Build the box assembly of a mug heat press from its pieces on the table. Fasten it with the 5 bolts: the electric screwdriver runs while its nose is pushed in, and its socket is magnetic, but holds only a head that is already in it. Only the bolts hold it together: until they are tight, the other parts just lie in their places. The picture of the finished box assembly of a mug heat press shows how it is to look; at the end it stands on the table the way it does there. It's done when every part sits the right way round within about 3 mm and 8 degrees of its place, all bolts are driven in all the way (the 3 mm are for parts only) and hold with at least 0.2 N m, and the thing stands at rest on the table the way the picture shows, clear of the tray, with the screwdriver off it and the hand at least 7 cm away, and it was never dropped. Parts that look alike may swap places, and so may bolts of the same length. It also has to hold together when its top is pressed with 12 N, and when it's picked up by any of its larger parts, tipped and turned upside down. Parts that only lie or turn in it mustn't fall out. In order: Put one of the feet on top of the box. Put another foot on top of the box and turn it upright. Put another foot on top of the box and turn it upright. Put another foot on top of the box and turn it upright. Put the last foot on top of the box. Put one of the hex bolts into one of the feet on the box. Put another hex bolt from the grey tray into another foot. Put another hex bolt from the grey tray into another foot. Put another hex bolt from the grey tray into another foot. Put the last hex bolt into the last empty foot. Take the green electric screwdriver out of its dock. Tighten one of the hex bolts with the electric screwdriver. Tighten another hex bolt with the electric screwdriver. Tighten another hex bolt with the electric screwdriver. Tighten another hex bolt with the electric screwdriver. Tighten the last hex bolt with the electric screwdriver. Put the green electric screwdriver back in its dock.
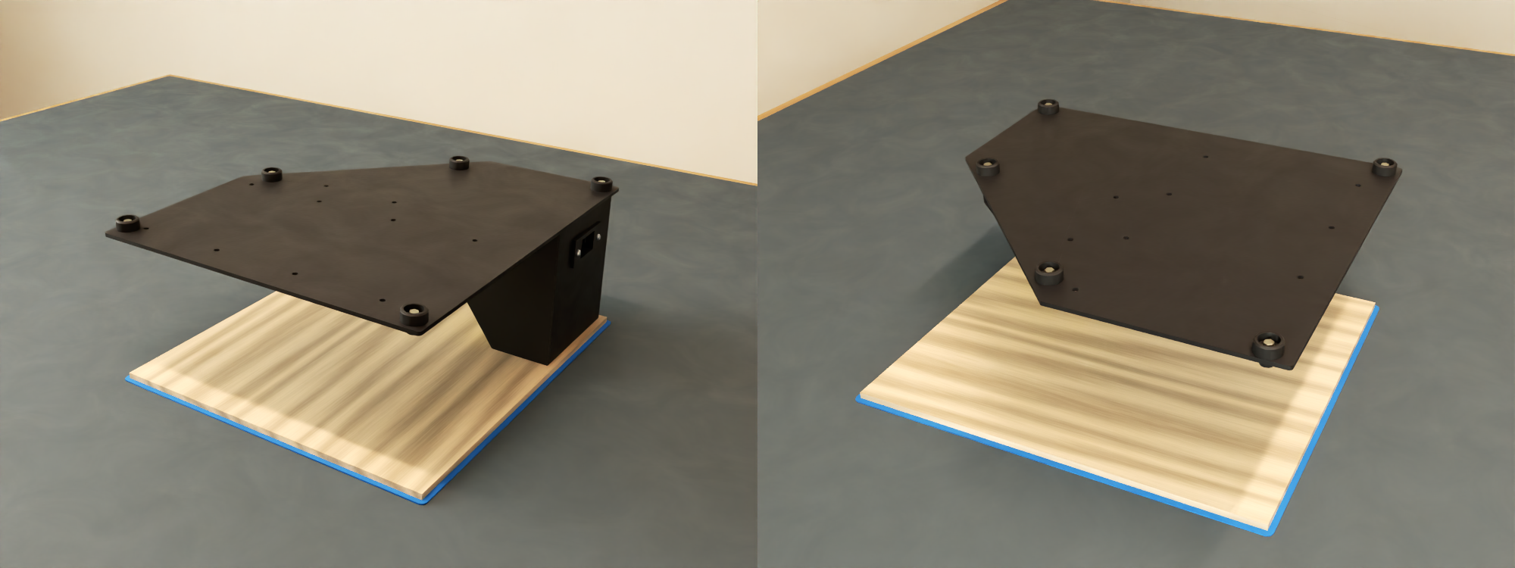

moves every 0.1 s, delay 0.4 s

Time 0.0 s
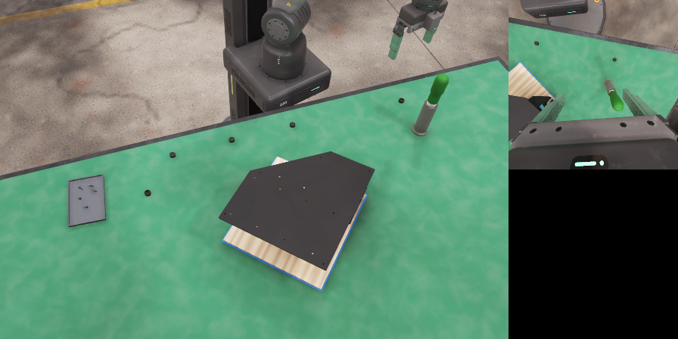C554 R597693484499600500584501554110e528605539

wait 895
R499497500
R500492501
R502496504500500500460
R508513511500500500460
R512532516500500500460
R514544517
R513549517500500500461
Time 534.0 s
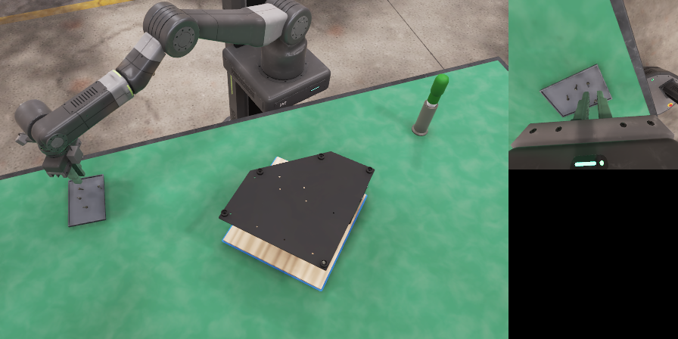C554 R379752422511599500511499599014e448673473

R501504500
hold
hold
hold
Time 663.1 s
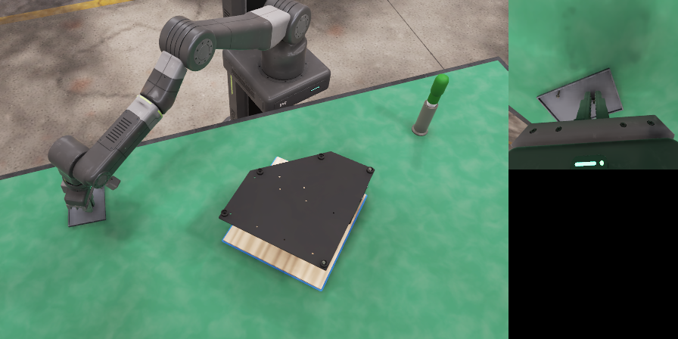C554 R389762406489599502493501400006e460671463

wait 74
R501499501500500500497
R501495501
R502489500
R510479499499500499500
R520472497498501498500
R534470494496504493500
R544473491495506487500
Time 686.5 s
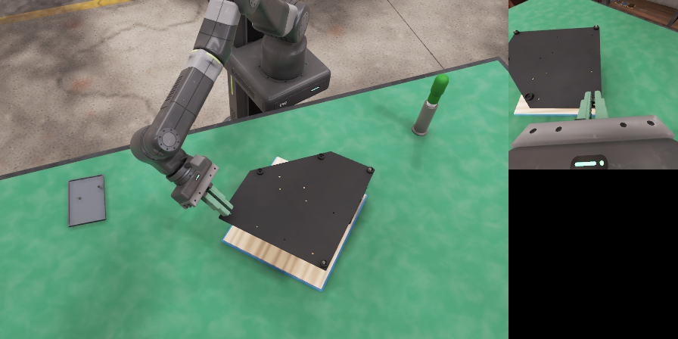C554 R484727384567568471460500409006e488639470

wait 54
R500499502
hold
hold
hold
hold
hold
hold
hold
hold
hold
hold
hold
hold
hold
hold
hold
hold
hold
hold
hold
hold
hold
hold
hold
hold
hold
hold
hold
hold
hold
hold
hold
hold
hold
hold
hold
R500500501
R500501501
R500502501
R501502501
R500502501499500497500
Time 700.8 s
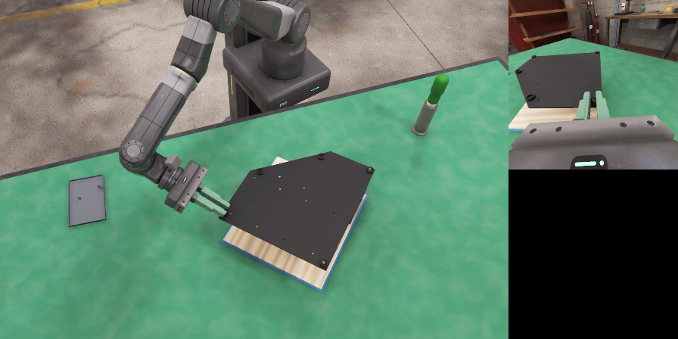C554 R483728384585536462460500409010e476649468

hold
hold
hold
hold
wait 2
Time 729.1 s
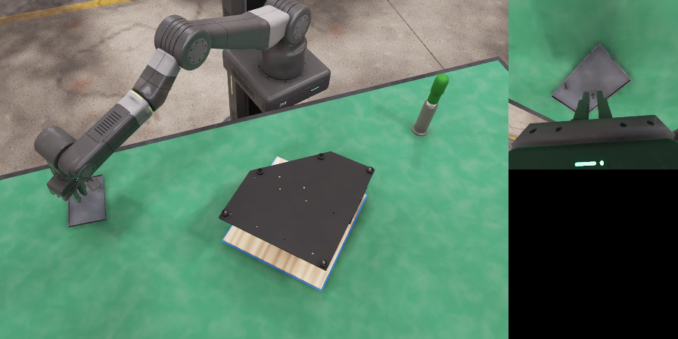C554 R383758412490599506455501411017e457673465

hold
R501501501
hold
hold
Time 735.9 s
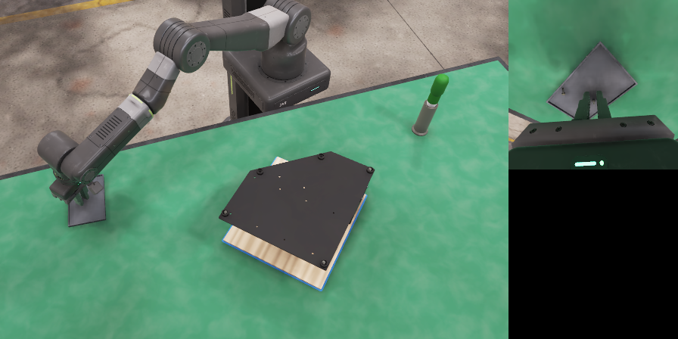C554 R383762412490599506454500411012e456674465

R501501501
hold
hold
hold
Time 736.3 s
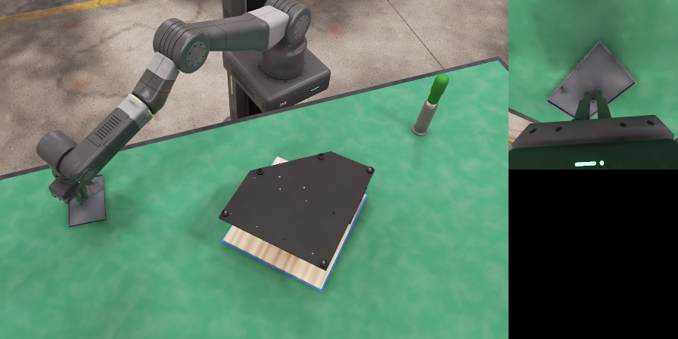C554 R382762412490599506454500411012e456674465

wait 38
R501501501501500500497
hold
R501501501500500500500
hold
R501501501500500500497
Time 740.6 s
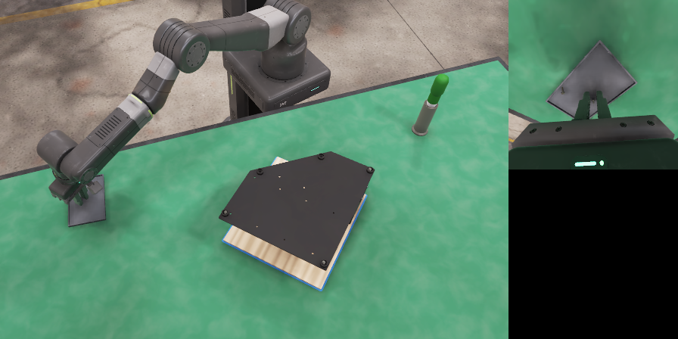C554 R382762412490599506454500411012e456674465

hold
hold
hold
hold
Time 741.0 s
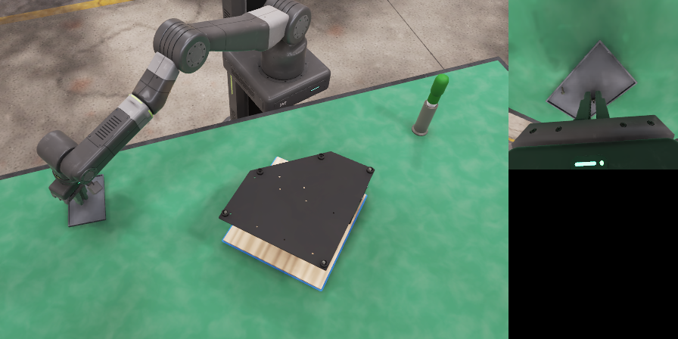C554 R382762412490599506454500411006e456675465

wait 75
R501496501
R502490501
R511481501500499499500
R523475501499499498500
R536473502498498495500
R546476502498497490500
R551479502497495487500
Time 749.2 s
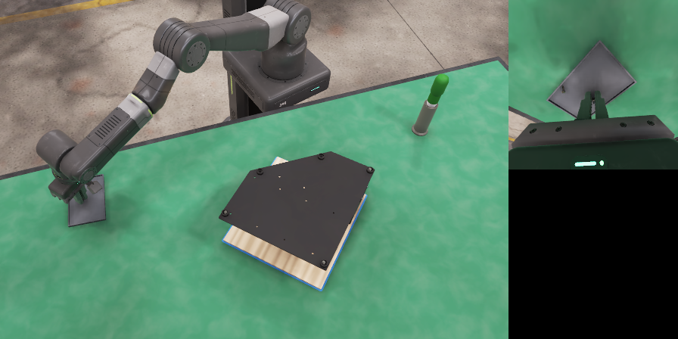C554 R382761412490599506454501411006e456674465

R553481502496494486500
R555482502496495485500
R556483502496495485500
R555483502496495485500
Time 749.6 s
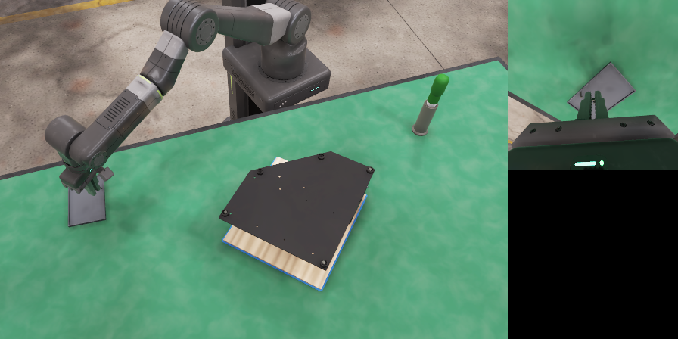C554 R396750413497600503457502410006e463659468

R555483502496495485500
R555483502496495485500
R555482502495495485500
R556481502495495485500
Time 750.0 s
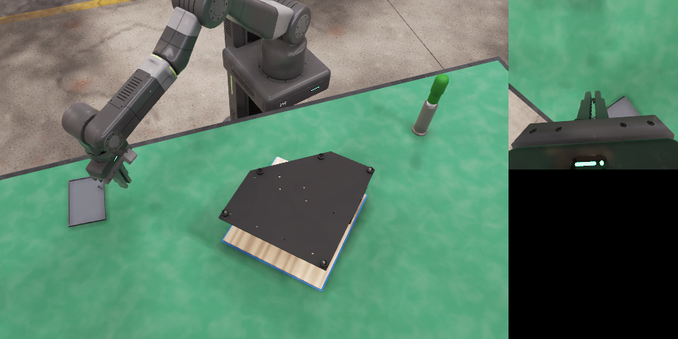C554 R419743413518598498465505406006e471647473

R555481502495495485500
R555481502496495485500
R554480502496495485500
R554481502495496485500
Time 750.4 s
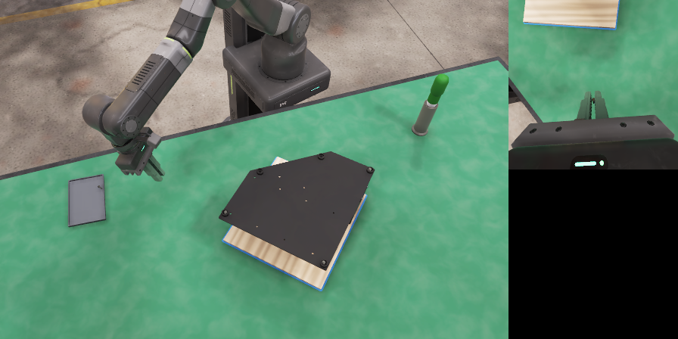C554 R445735414540591494474505404006e479636478

R553482502495496486500
R550485502496497488500
R545490502497498490500
R535497501498499494500
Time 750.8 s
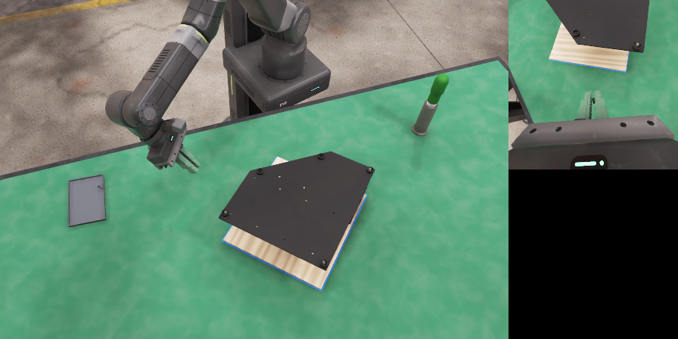C554 R465728415557582492481504402006e484632481

R525504501499499497500
R515507501
R506507501
R501504501
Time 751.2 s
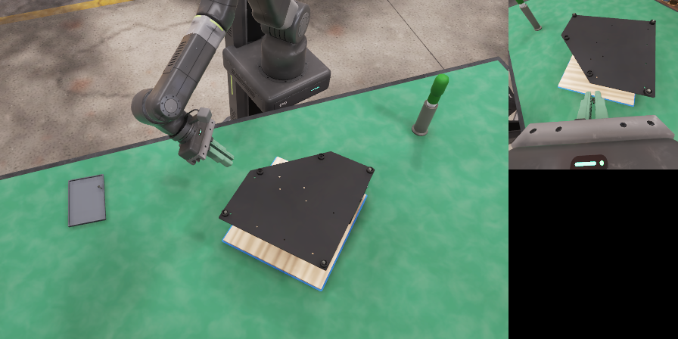C554 R486722416570570490485501401006e491627484

hold
R500500501
hold
hold
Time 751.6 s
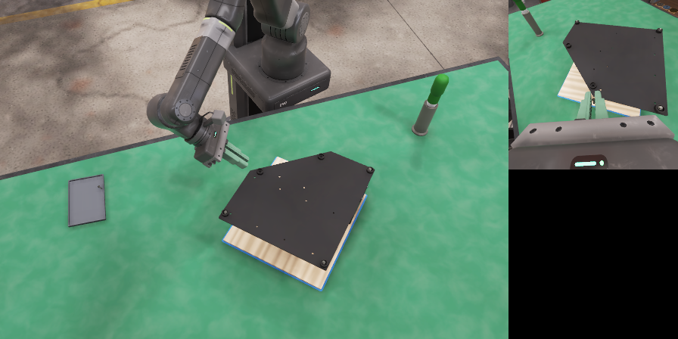C554 R493725416572569490486501401006e493627483

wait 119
R502499501
R505499500
R508499500
R513500499
R516500498
R516499498
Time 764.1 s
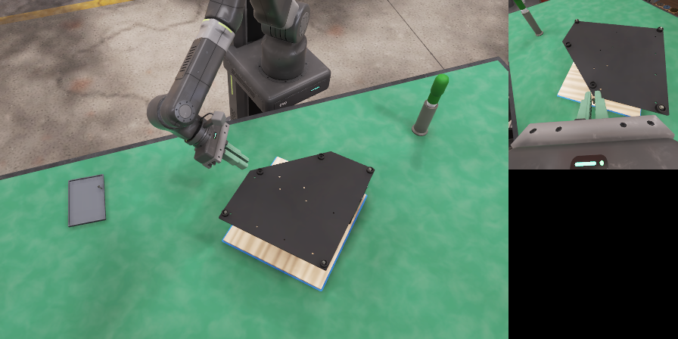C554 R494725416572568490486501401006e493627483

R514499499
R512501499
R510502500
R507503500
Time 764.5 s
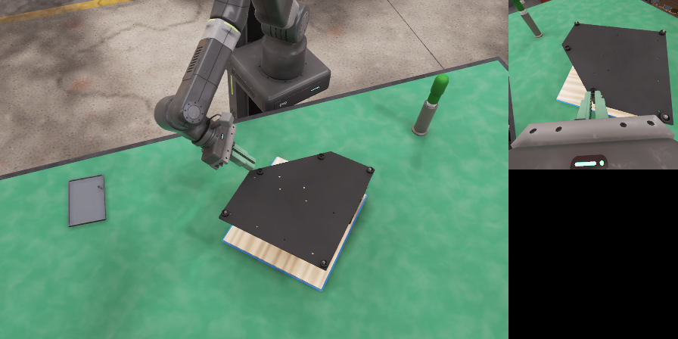C554 R498725415572569490486501401006e495626483

R504503501
R502503501
hold
R500500501
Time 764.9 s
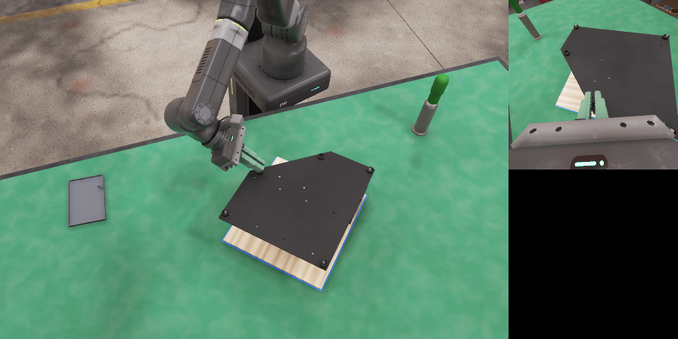C554 R504726414572568490486501401006e498626483

hold
hold
hold
hold
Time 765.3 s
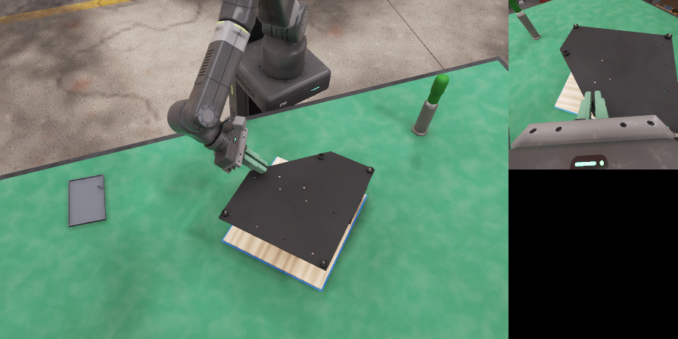C554 R505727414572568490486501401006e498626482

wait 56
R501500501
R501501501
R500502501
R500502501
R500502501499500496500
R500501501499500491500
R500501501499500488500
R500500501498500488500
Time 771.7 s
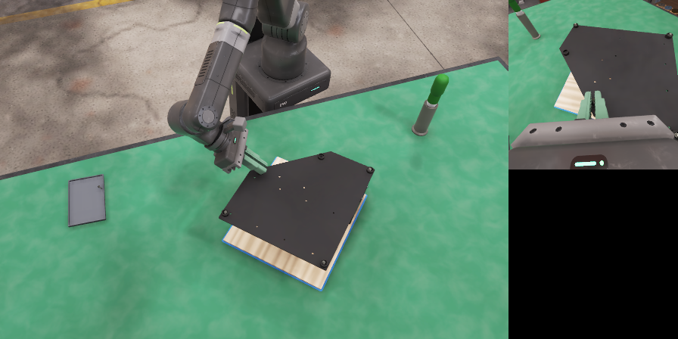C554 R505728414572568490486501401006e498626482

R500499501498500488500
R499499501498500488500
R499498501498500487500
R499498502498500487500
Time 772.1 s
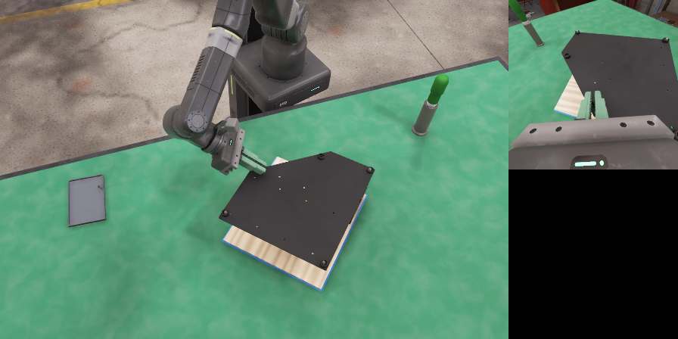C554 R504728414580560490486501401006e494629480

R499499502498500491500
hold
hold
R500501501
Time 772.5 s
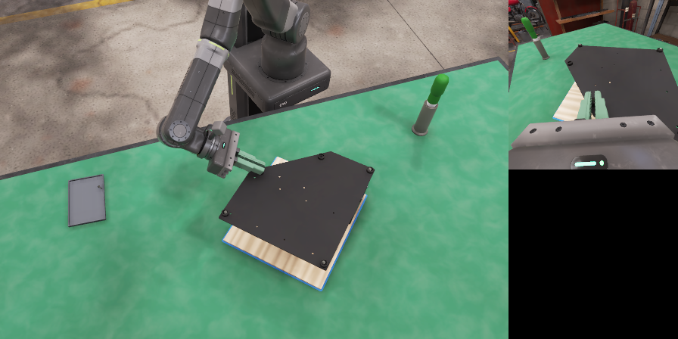C554 R504727414589544488486501401006e488634476

hold
hold
hold
hold
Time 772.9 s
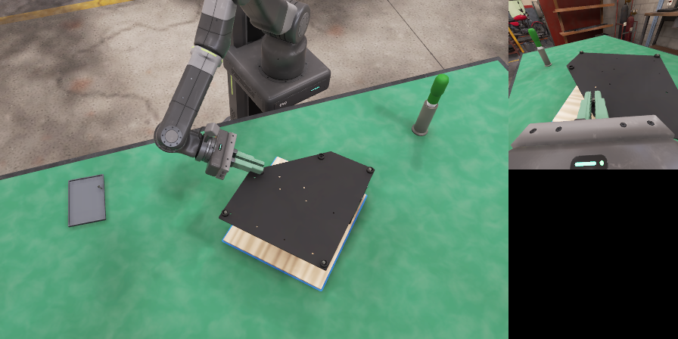C554 R504727415592536487486500401006e485636475

hold
hold
hold
hold
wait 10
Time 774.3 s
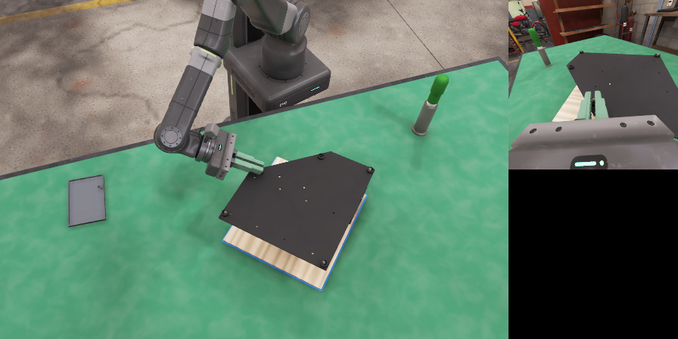C554 R503728415592536487486500401006e485637475

hold
hold
hold
hold
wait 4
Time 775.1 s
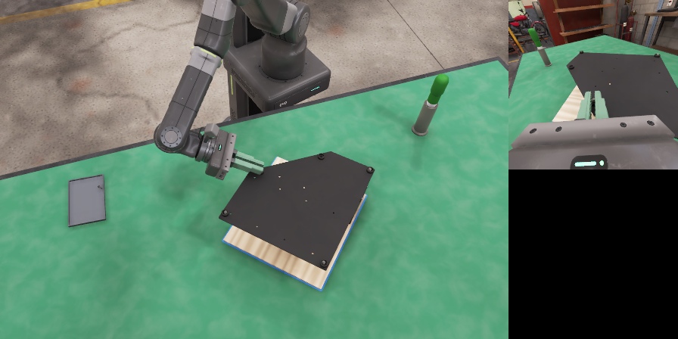C554 R503728415592536487486500401006e485637475

hold
hold
R500499501500500500504
hold
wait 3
